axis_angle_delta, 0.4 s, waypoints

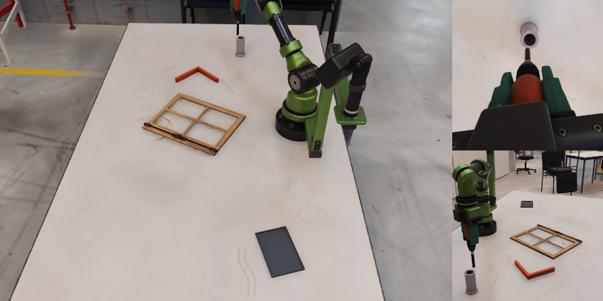R 235 -500 223, 0 -1 -100, -88 48 0, 37. Camera 219 1229 1043, 3 -72 -69, -100 -4 -1

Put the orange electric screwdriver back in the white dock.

position: -1.3 -1.0 -0.5; rotation: 0.00 0.00 -1.00 1.0; gripper: 0.0
